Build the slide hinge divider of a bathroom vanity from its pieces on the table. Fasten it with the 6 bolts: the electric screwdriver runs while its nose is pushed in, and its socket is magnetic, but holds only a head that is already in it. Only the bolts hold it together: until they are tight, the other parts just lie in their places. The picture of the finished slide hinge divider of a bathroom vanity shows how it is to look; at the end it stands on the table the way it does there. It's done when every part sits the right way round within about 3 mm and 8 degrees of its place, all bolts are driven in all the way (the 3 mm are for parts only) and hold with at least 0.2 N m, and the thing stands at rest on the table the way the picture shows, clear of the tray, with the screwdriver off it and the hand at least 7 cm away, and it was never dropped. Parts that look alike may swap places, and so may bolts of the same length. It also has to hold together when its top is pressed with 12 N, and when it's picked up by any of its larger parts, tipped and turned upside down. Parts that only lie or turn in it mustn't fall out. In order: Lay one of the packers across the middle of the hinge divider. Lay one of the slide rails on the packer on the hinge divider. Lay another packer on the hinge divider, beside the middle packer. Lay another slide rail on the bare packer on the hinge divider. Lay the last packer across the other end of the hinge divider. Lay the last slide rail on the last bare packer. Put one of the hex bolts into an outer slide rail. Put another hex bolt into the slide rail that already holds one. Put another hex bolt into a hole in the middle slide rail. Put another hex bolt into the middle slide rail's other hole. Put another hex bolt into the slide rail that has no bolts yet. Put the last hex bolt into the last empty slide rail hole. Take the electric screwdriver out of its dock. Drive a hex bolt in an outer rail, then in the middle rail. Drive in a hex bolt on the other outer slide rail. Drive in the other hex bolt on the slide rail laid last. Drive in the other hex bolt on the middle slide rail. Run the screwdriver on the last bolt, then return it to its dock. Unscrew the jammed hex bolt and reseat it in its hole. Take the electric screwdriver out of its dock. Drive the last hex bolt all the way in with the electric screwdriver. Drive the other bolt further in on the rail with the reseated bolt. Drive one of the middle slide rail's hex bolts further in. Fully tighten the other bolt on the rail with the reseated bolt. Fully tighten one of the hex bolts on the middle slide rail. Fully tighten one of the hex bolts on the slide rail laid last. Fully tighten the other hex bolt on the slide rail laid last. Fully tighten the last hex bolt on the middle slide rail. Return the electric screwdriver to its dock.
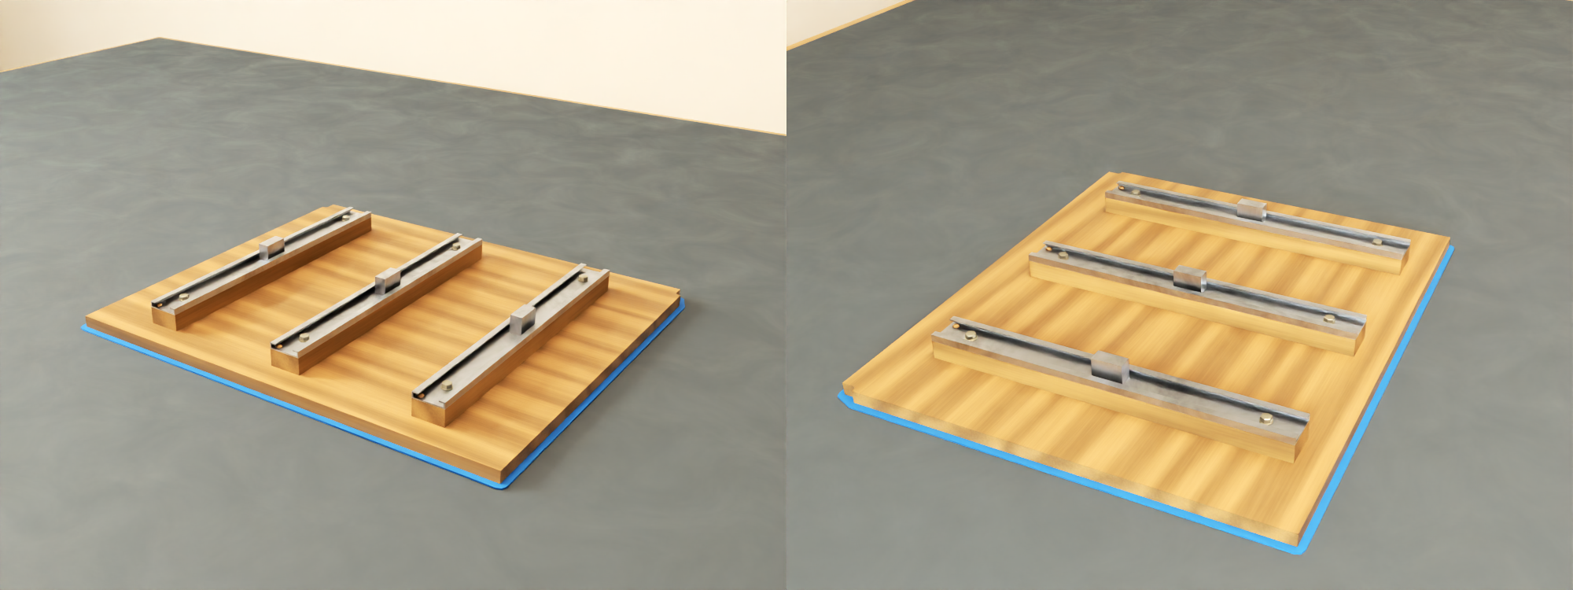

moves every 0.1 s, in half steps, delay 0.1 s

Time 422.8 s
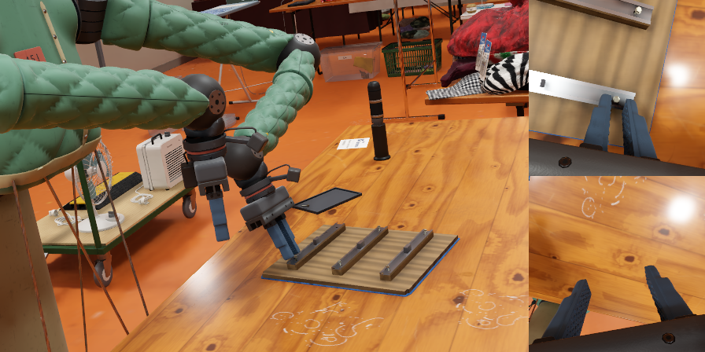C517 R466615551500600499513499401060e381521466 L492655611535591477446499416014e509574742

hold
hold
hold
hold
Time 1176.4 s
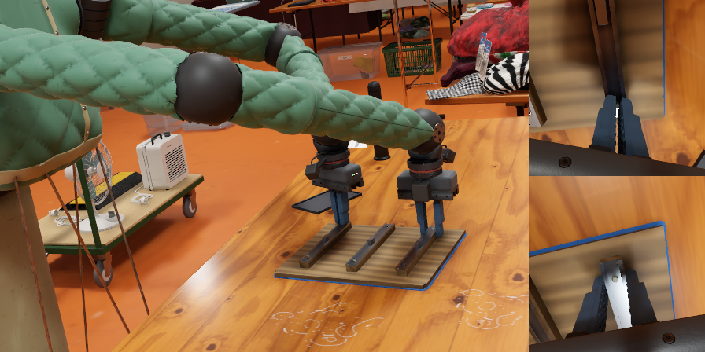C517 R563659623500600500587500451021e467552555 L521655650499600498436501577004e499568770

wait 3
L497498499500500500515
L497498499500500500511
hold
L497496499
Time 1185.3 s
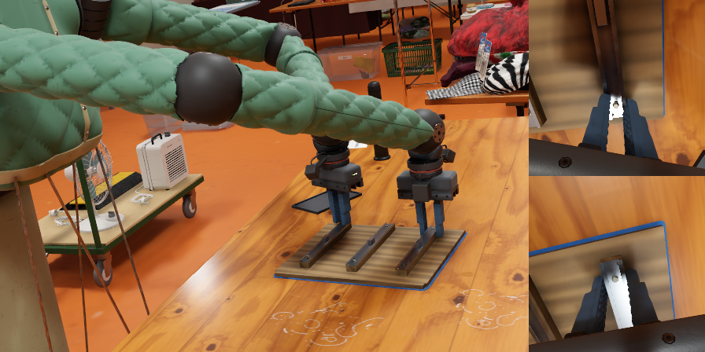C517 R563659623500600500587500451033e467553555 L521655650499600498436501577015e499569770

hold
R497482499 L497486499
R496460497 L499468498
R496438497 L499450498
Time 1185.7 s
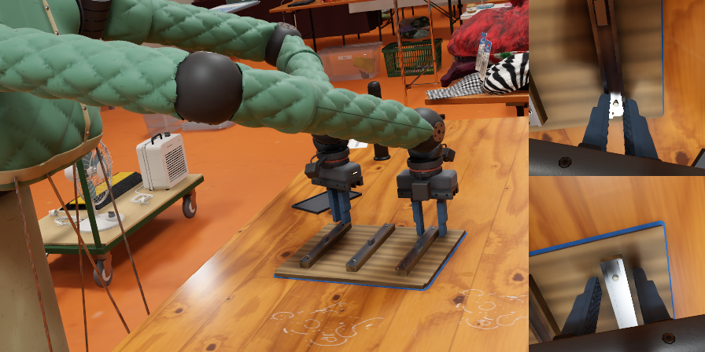C517 R563657623500600500587500451036e467552554 L521654650499600498436501577015e499568770

R496422497 L496436497
R497420499500500500524 L496432502500500500540e508472503
R497428499 L498438510500500500540
R486436489500502500500 L506448530500500500540
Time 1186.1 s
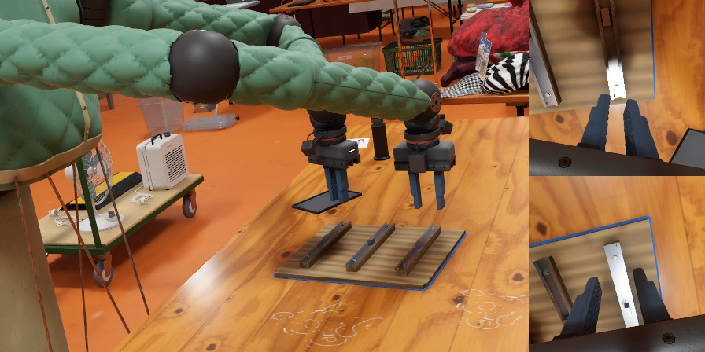C517 R563640623501600500587499451048e467541549 L521640651499600498436501577039e500561773

R468434473500504500500 L519454555500500500525
R448440455500504500500 L526454577
R429458440500506500500 L525458588
R420476431501506502500 L523460589
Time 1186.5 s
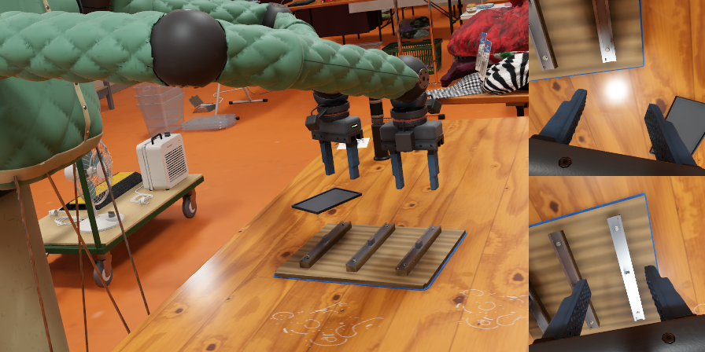C517 R553629615501600499585499448060e462533534 L526631666499600497436501577064e494554786

R417484426499506503500 L529458593
R419486429499506503500 L528458591
R417484430500506500500e452484428 L528456591e464460552
R416482428500506500500 L527456592
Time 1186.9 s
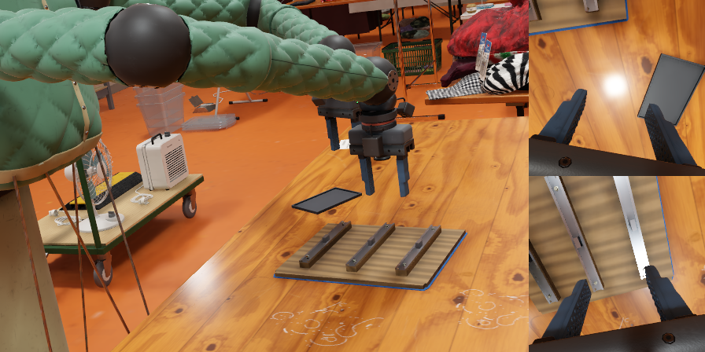C517 R539626601501600499583499445060e453529520 L531624683499600498436501577064e487548797

R419480429501506502500 L524456591
R422480430501508502500 L524458591502502499500
R417482426501508502500 L528458594502506499500
R419482429501506502500e438486440 L526460590500514500500
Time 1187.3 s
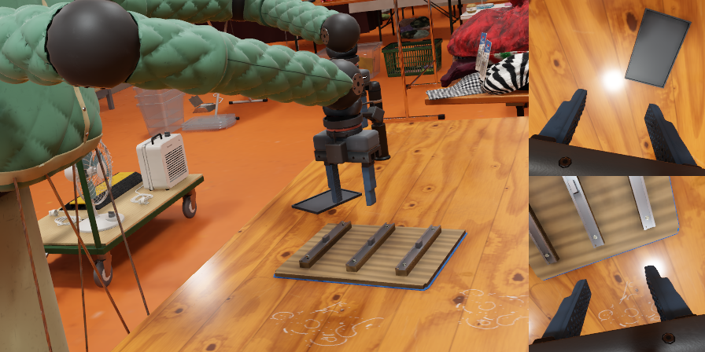C517 R522623586501600499580499441060e439524502 L537615703500600498437501578064e476539810

R421482428499506503500 L527462592500522500500
R422482430498506501500 L530462595502526499500
R423488432500506500500 L530466590502526499500
R424482431500506500500 L530460590500526500500
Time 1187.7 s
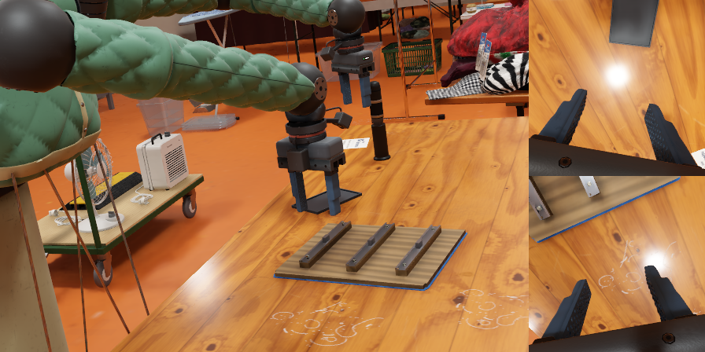C517 R503619570501600499577499437060e419520484 L545606725499600498452501588064e463529820

R422482430501506502500e425490453 L525460593500528500500
R427482436501506502500 L526460595502528499500e472492519
R440484448 L525464593502528499500
R453486457498504501500 L529468597502528499500
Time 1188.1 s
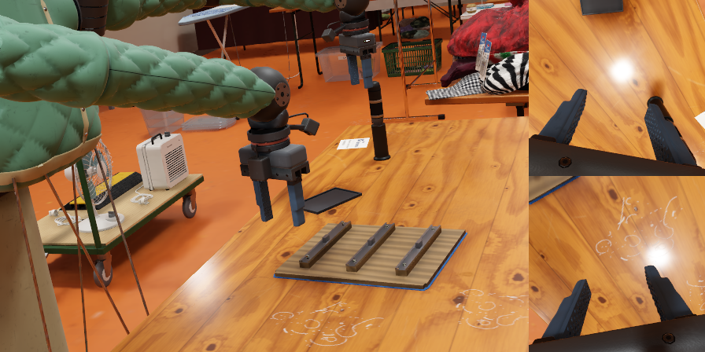C517 R489615557501600500575499434060e401516474 L551598746499600499472501596064e454526826

R465496471 L527484596500526500500
R479494481500502500500 L531488596500526500500
R485494488 L529494593502526499500
R488496490 L526496586502524499500
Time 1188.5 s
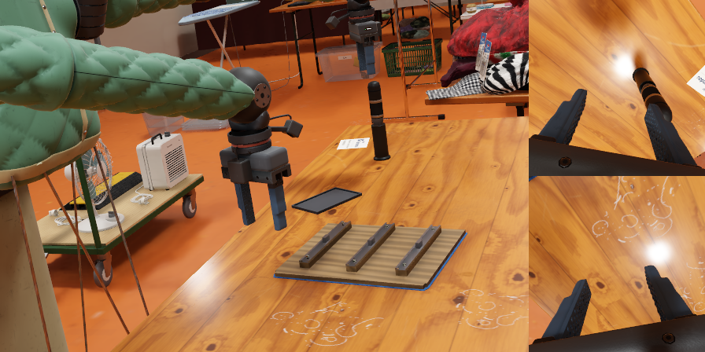C517 R483615552500600499574499432060e396516472 L557596764498600499489501599064e450524828

R489496492 L519496569500520500500
R490496494 L513498552500514500500
L508498534501508497500
L504496521501506497500
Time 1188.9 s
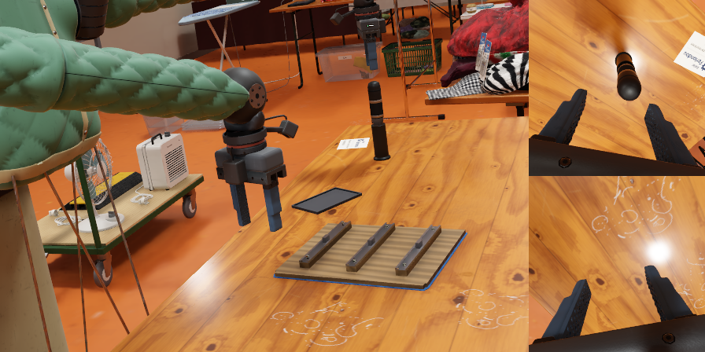C517 R482614551500600499574499432060e393516470 L562597777497600499502501600064e447522829

L501494515
L502496513
L501496511500502500500
L498496505
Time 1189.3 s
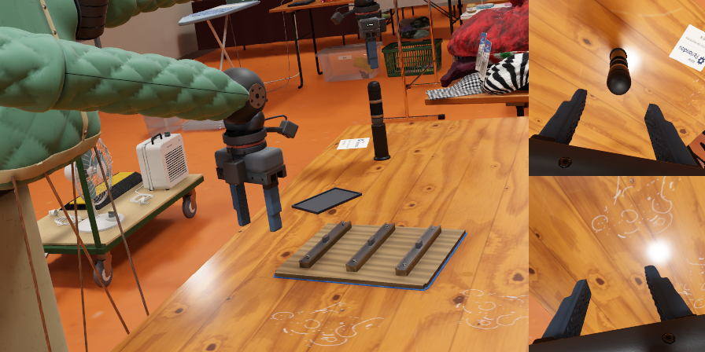C517 R482614551500600499574499432060e393516470 L563597781498600499505501600064e446522830

hold
hold
hold
L497496499
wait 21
L496506497500500500492
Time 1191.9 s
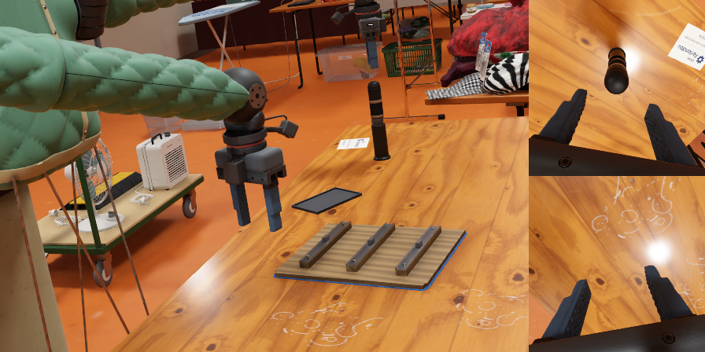C517 R482614551500600499574499432060e393516470 L563597781498600499505501600064e446522830

L495524498
L492546497
L491566496
L491576496
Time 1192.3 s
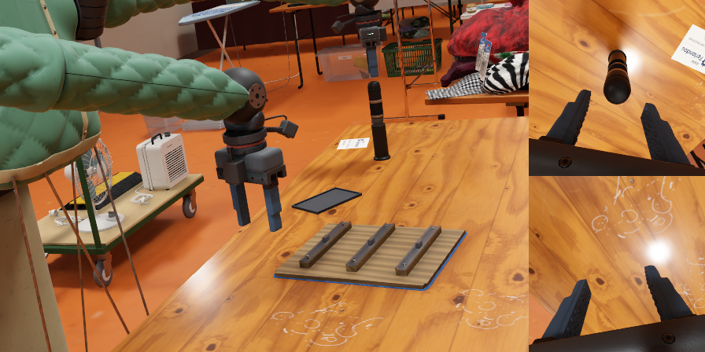C517 R482614551500600499574499432060e393516470 L562605781498600499505501600056e447523830

L493580499
L494578501
L496562500
L497546499
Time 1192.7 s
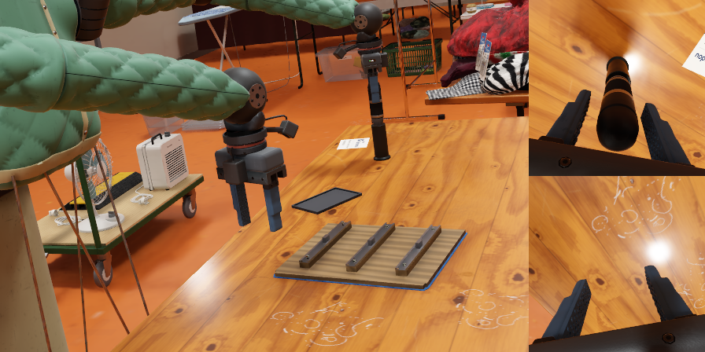C517 R482614551500600499574499432060e393516470 L561623781498600499505501600056e450526828

L497532499
L499518498
hold
L497498499
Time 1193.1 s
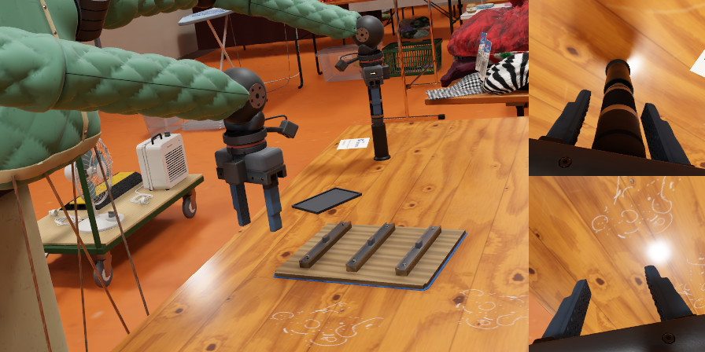C517 R482614551500600499574499432060e393516470 L562628781498600499505501600056e451527827

L497498499502500499460
L497498499502500499460
L497498499500500500460
L497498495498500501465
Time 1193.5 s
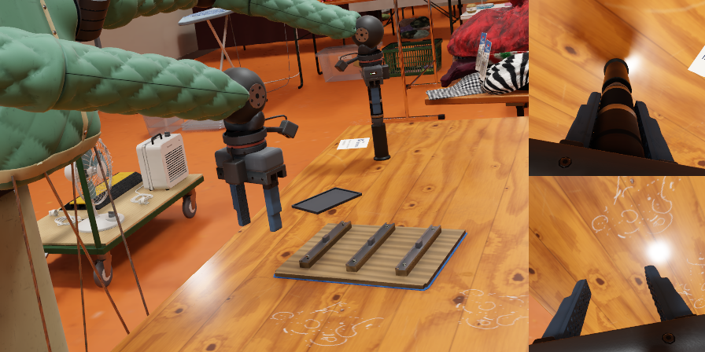C517 R482614551500600499574499433060e393516471 L562628782498600500505500600035e451527827

hold
hold
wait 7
L497494495
L495476494
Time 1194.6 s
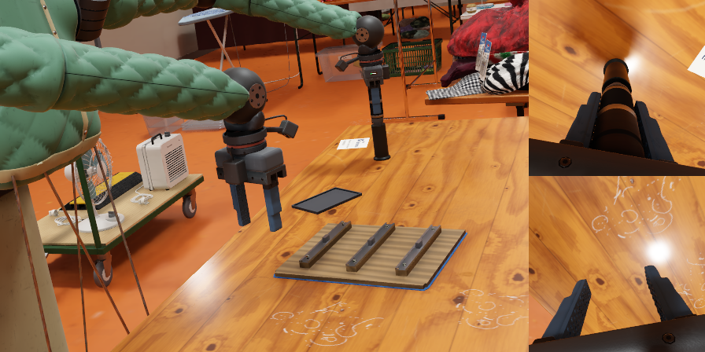C517 R482614551500600499574499432060e393516470 L562628782498600500505500600035e451527827

L495450494
R496498497 L495418496
L497394499
L499384498
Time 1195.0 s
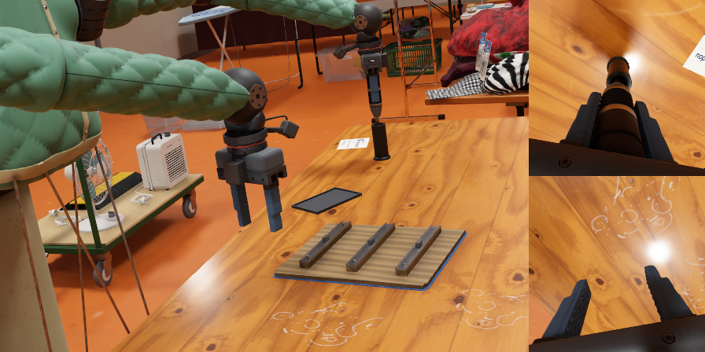C517 R482614551500600499574499432060e392516470 L561617781498600500505501600035e449525828

L497388495
L492404475
L485422449
L478458421
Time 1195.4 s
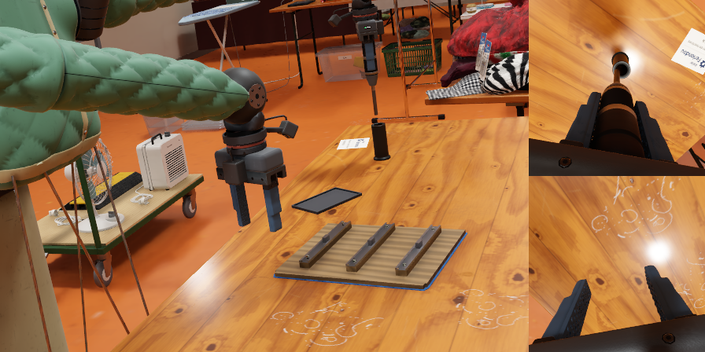C517 R482614551500600499574499432060e393516470 L560596777498600499505501600035e446522830

L472488405
L465506397
L465510397
L465510397
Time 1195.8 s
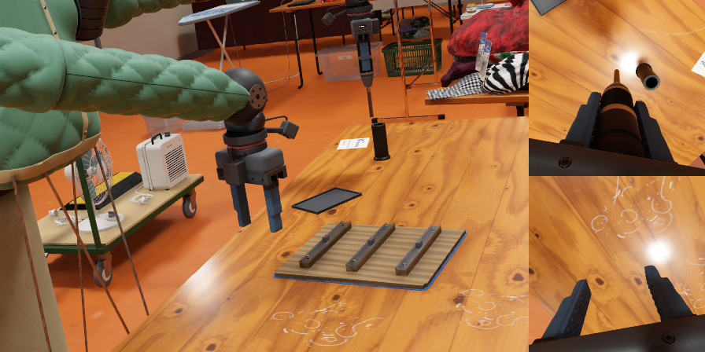C517 R482615551500600499574499432060e393516470 L554595754498600500505500600035e451524828

L463508397e545520475
L462506398
L460506399e550520470
L460510395
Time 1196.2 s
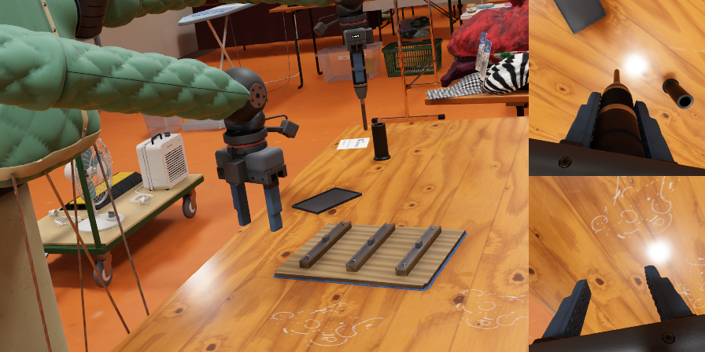C517 R482615551500600499574499432060e393516471 L546598733498600500505500600035e458527823

L466506394
L467508396e564528454
L464508395
L463504396
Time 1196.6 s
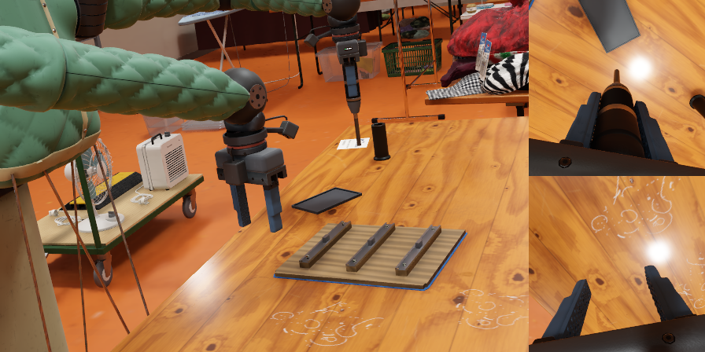C517 R482615551500600499574499432060e393516471 L540600713498600500505500600035e466531818

L459504397e566528444
L461504401
L464504399
L465506397
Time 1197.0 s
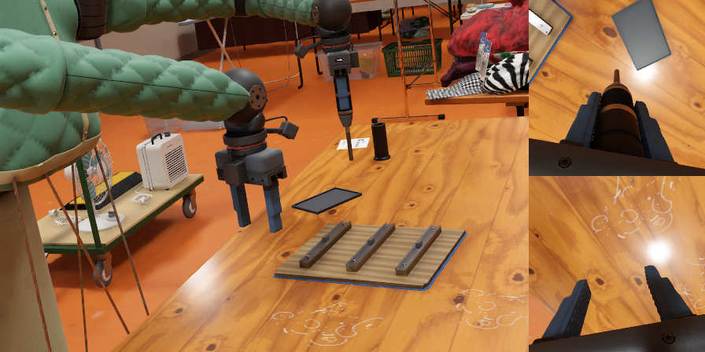C517 R482615551500600499574499432060e393517470 L533602691498600499505501600035e478536808

L466506394
L466506394e567530416
L463506393
L464506399
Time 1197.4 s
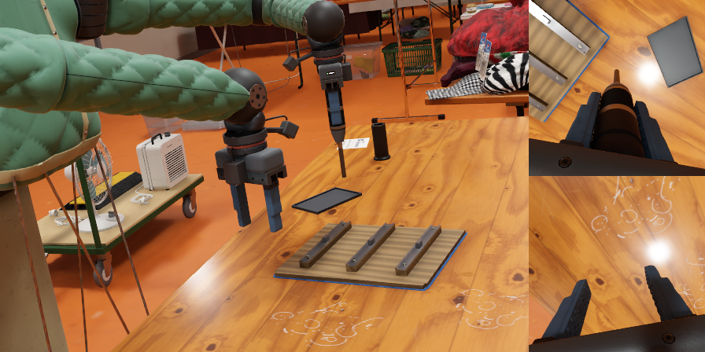C517 R482615551500600499574499432060e393516471 L525605666498600499505501600035e495544788

L466512407
L474526430
L483538457
L493536481
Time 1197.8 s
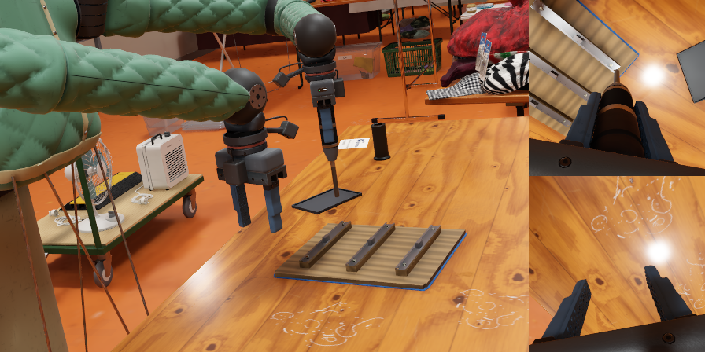C517 R482615551500600499574499433060e393516471 L520610652498600500505501600035e501549777

L495526494e507512483
L496516500
L498510501
L498508501
